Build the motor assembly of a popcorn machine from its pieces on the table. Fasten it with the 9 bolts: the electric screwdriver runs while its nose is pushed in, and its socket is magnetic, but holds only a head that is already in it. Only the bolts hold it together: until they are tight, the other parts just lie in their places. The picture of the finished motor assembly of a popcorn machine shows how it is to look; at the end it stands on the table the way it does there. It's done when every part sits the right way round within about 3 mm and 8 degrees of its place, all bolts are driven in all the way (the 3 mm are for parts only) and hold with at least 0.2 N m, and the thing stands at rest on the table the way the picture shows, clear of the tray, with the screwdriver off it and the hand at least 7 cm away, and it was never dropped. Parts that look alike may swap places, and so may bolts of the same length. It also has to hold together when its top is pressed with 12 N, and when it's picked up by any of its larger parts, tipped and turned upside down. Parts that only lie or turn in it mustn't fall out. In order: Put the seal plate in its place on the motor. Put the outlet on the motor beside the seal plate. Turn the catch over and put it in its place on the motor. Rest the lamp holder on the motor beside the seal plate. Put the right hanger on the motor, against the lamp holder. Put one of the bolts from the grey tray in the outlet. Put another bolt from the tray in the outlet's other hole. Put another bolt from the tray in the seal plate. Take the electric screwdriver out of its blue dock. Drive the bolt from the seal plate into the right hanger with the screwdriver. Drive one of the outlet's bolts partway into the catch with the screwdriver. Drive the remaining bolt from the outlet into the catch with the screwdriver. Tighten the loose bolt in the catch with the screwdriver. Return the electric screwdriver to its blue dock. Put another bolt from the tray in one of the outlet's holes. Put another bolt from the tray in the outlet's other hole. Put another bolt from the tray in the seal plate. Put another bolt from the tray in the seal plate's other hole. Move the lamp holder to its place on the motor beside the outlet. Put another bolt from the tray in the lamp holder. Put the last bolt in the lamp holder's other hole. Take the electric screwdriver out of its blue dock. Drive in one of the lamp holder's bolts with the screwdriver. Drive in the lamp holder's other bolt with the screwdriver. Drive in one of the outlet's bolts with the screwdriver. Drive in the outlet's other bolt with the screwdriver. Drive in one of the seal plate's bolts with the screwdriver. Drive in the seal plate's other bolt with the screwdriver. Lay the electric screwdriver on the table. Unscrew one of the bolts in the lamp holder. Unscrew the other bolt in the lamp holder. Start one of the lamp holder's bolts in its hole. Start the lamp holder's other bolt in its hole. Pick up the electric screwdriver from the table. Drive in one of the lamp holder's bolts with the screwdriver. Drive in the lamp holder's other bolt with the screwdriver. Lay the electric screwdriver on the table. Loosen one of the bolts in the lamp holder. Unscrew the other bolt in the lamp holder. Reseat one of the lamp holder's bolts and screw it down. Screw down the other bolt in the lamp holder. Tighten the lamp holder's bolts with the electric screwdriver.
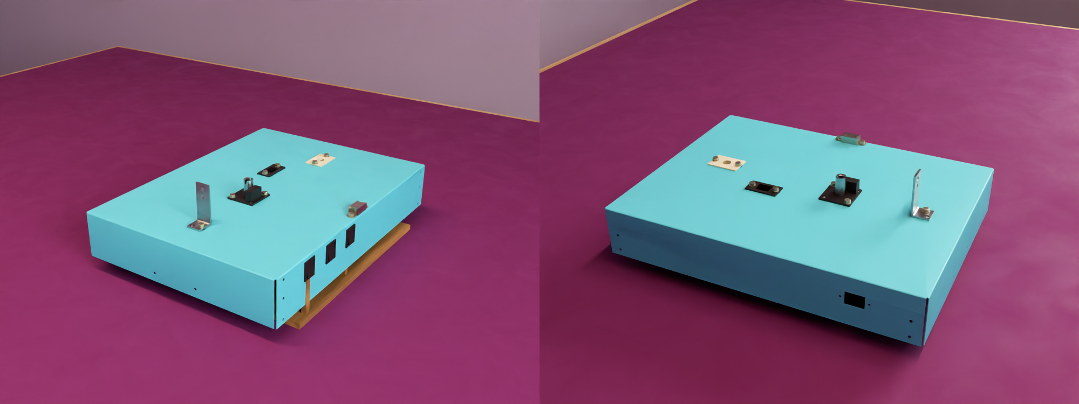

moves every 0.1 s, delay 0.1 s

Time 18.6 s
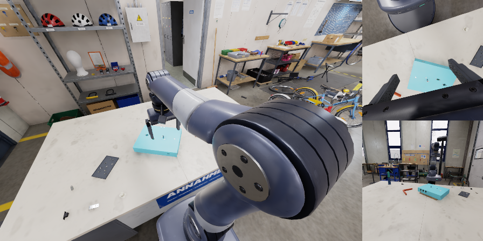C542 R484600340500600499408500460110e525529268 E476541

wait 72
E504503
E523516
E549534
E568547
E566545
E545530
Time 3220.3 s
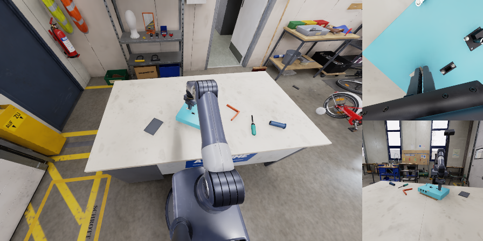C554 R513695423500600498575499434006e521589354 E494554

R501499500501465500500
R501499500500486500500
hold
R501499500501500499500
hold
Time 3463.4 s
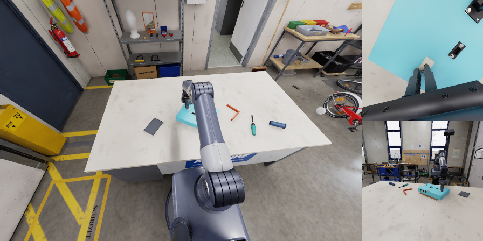C554 R507695426500600499544499410011e517592354 E494554

hold
hold
hold
R500499500500501500500
R500499500500518500500
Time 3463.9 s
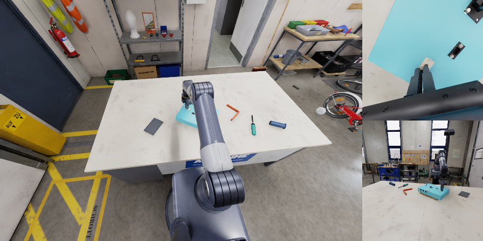C554 R507695426500600499544499410006e517592354 E494554

R500499499501541500500
R500499499501553500500
R500499500500554500500
R500499499500555501500
R500499499500554501500
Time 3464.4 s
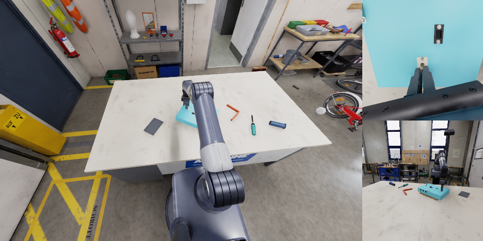C554 R507695426501600499464499407006e517592354 E494554

R500499499500554500500
R500499499500554500500
R500499499500555500500
R500499499500555501500
R500499499500555501500
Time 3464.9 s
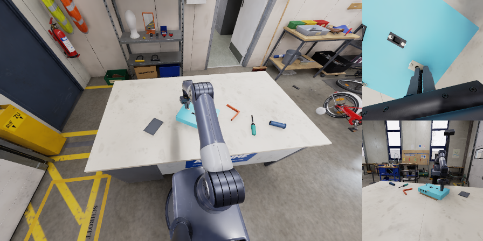C554 R511693424500600499401500484006e521591352 E494554

R500499499500555500500
R500499499500555500500
R500499499501554501500
R500499499501555501500
R500499499500555500500
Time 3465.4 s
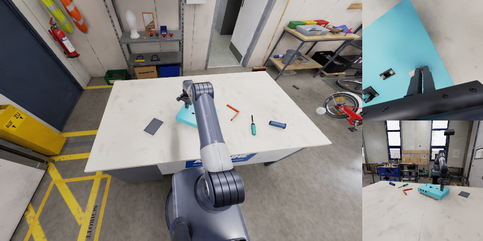C554 R507695426500600499429500571006e518592354 E494554

R500498499500555500500
R500498499500555500500
R500498500500555501500
R500498500501553501514
R500498500501536500506
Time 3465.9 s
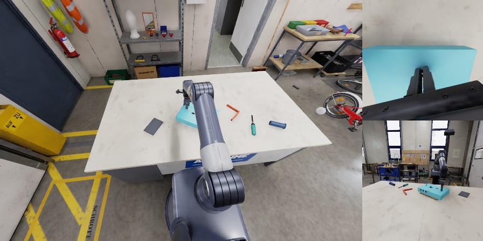C554 R511693424500600499535501594008e521590352 E494554

R500499499500512500500
R500500499500484500500
R500500499500459500500
R500500499500448500500
R501499500500445500500
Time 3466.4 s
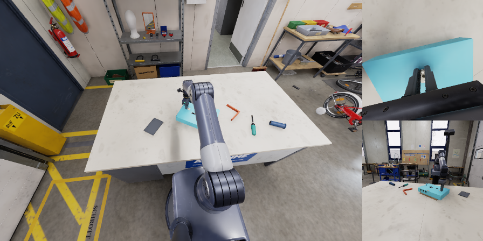C554 R507695426500600499517501599012e517592354 E494554

R501499499500446500500
R501499498500445500500
R501499499500445500500
R501499500500445500500
R500499500500445500500
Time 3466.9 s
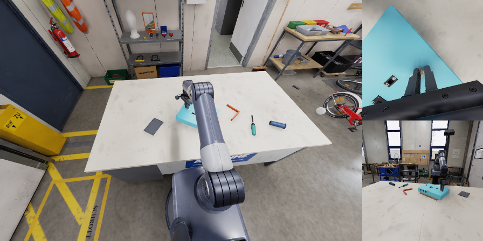C554 R507695426500600499424500565012e517592354 E494554

R500499499500445500500
R500499499500445500500
R501499499500445500500
R501499499500446500500
R501499499500445500500
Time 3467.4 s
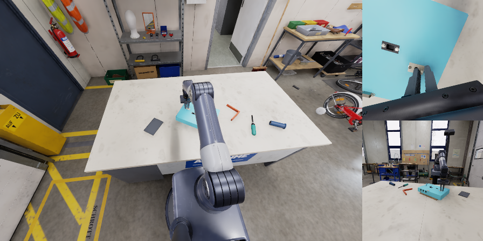C554 R507695426500600499406500466012e517592354 E494554

R501499499500445500500
R501499499500446500500
R501499499500446500500
R501499499500445500500
R500499499500446500500
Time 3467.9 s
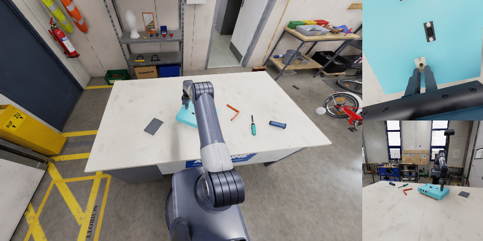C554 R507695426500600499482499402012e518592354 E494554

R500499499500446500500
R500500499500464500500
R500500499500485500500
hold
R501499499500500500488
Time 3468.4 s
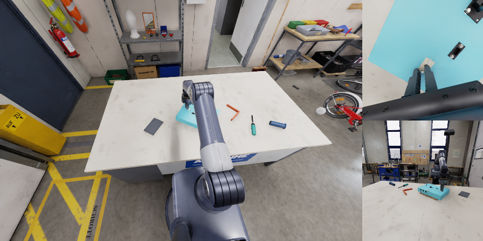C554 R507695426500600499545499411012e518592354 E494554

hold
hold
hold
R500499499500502500500
R500499499500519500500
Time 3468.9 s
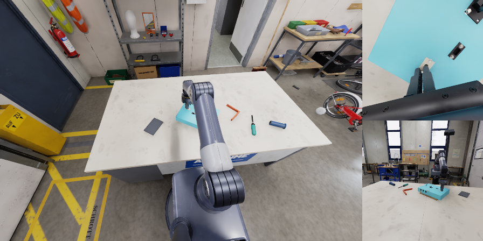C554 R507695426500600499545499411006e518592354 E494554

R500499499500541500500
R500499500500552500500
R500499500500555500500
R500499499501554500500
R500499499501555500500
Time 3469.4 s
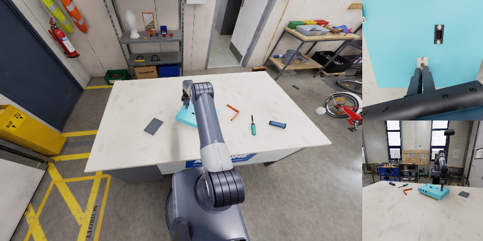C554 R507695426500600499464499407006e517592354 E494554

R500499500500555500500
R500499500500554501500
R500499499500554501500
R500498499500554500500
R500498499500554500500
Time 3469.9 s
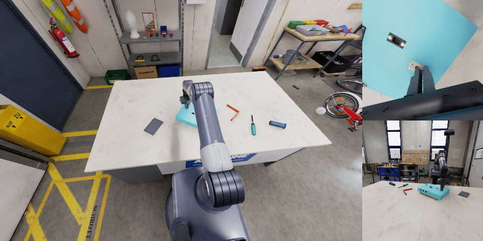C554 R507695426500600499403500474006e517592355 E494554

R500498499500554500500
R500498499500554501500
R500498500501554501500
R500499500501555500500
R500499500500555500500
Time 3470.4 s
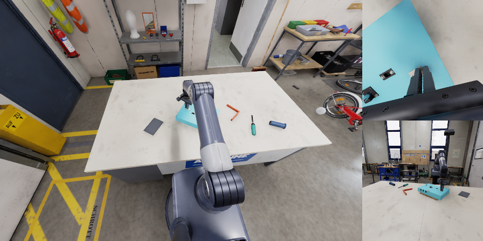C554 R511694424500600499436500577006e521591352 E494554

R500499500500555500500
R500499500501555500500
R500499500501554500500
R500499500501554500515
R500499500501536500506
